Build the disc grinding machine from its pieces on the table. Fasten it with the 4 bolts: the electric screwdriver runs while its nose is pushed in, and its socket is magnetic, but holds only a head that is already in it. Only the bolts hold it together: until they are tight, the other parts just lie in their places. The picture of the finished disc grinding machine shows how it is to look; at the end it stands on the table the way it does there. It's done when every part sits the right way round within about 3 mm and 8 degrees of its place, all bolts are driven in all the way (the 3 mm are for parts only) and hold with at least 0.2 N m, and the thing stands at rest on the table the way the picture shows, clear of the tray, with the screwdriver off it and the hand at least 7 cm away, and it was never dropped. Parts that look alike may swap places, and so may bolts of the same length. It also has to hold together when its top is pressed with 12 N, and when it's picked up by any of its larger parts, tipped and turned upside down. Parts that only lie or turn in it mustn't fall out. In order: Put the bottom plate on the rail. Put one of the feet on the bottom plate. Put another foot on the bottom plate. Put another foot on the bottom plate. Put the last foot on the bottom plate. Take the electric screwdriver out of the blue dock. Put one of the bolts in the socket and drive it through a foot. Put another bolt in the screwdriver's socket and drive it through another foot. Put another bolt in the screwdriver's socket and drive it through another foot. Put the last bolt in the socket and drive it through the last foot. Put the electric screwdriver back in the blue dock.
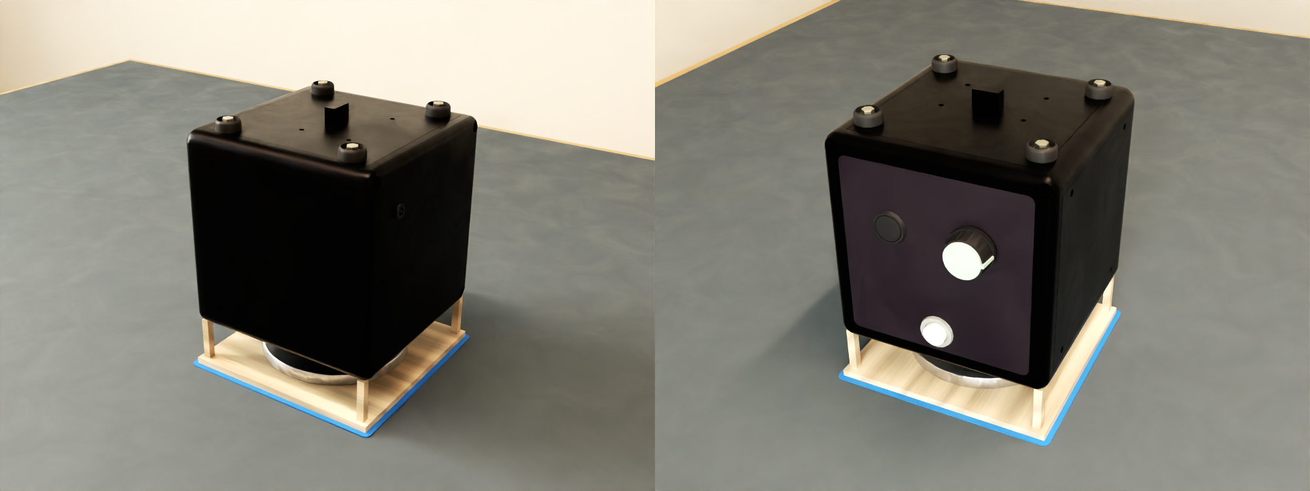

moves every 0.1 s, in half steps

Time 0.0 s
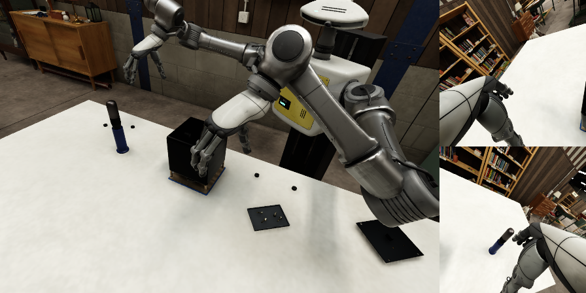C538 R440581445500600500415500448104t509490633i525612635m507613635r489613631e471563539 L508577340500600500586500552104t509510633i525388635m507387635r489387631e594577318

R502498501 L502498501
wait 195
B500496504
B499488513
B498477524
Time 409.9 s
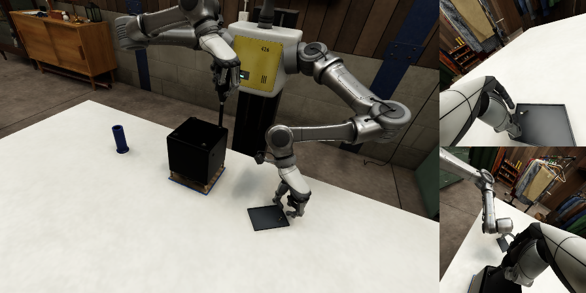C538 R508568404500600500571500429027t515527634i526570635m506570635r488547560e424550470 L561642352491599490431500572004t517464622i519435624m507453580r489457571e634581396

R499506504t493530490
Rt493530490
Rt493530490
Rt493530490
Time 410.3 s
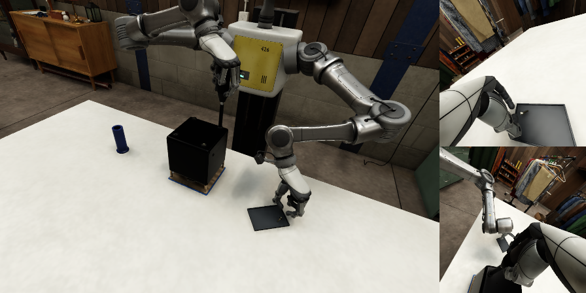C538 R508568404500600500571500429027t515527634i526570635m506570635r488547560e424550470 L561642352491599490431500572004t517464622i519435624m507453580r489457571e634581396

R499506504t493530490
Rt493530490
Rt493530490
Rt493530490
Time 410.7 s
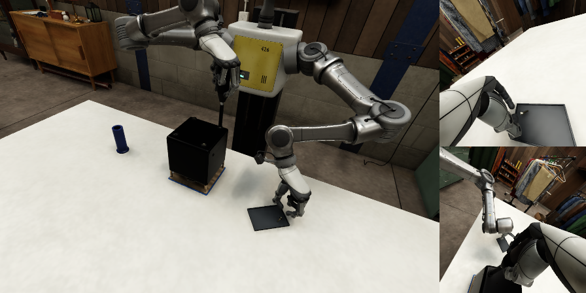C538 R508568404500600500571500429027t515527634i526570635m506570635r488547560e424550470 L561642352491599490431500572004t517464622i519435624m507453580r489457571e634581396

R499506504t493530490
Rt493530490
Rt493530490
Rt493530490
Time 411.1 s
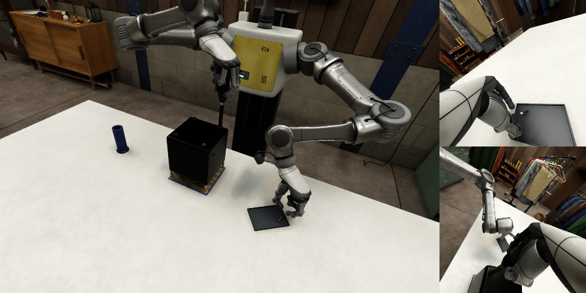C538 R508568404500600500571500429027t515527634i526570635m506570635r488547560e424550470 L561642352491599490431500572004t517464622i519435624m507453580r489457571e634581396

Rt493530490
R499506504t493530490
Rt492530490
Rt492530490
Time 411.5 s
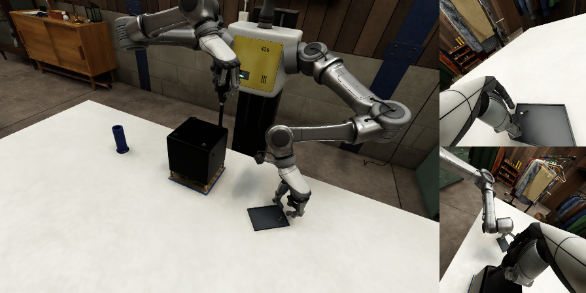C538 R508568404500600500571500429027t515527634i526570635m506570635r488547560e424550470 L561642352491599490431500572004t517464622i519435624m507453580r489457571e634581396

Rt492530490
R499506504t492530490
Rt492530490
Rt492530490
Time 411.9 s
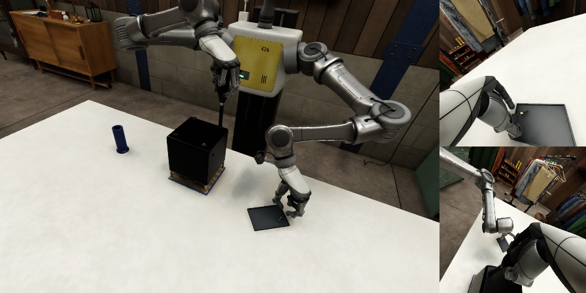C538 R508569404500600500571500429027t515527634i526570635m506570635r488547560e424550470 L561642352491599490431500572004t517464622i519435624m507453580r489457571e634581396

Rt492530490
Rt492530490
Rt492530490
Rt492530490
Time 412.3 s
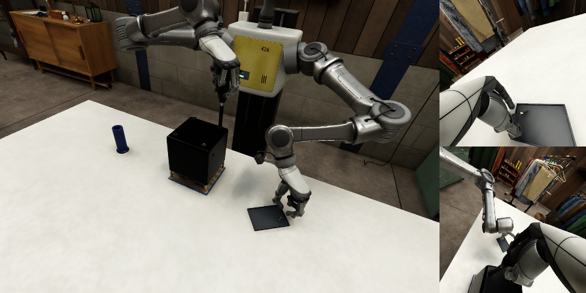C538 R508569404500600500571500429027t515527634i526570635m506570635r488547560e424550470 L561642352491599490431500572004t517464622i519435624m507453580r489457571e634581396

Rt492530490
Rt492530490
Rt492530490e515562476
Rt492530490
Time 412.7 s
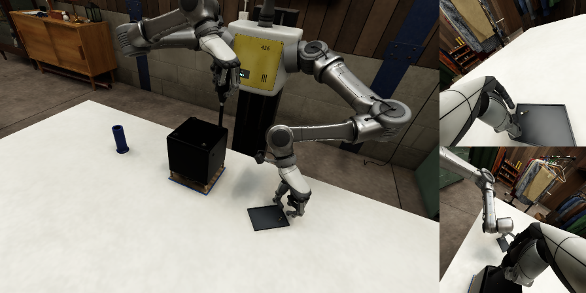C538 R508568404501600500571500429027t515527634i526570635m506570635r488547560e425555468 L561641352490599490431501572004t517464622i519435624m507453580r489457571e634580396

R499508502t492530490
Rt492530489
R499506504t492530489
Rt492530490
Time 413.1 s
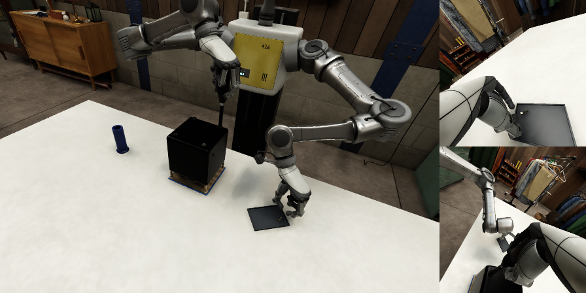C538 R508569404500600500571500429026t515527634i526570635m506570635r488547560e426557467 L561642352490599490431500572004t517464622i519435624m507453580r489457571e634580396

Rt492530490
Rt492530490
Rt491530490
Rt491530489
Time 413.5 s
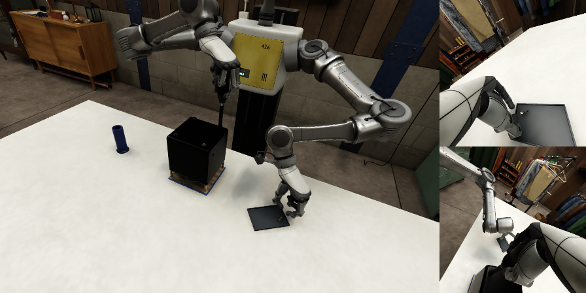C538 R508569404500600500571500430027t515527634i526569635m507570635r488547560e426557467 L560642352491599490431500572004t517464622i519435624m507453580r489457571e634580396

Rt491530489i498488496
R500506504t491530489m500487495
Rt491530489
Rt491530489
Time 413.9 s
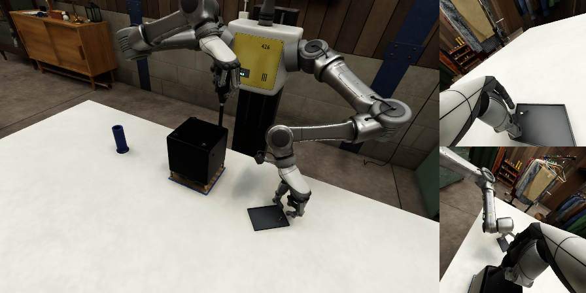C538 R508569404500600500571500429027t515527633i526569635m507570635r488547560e426558467 L561642352491599490431500572004t517464622i519435624m507453580r489457571e634580396

Rt491530490
Rt491530490
Rt491530490
Rt491530489
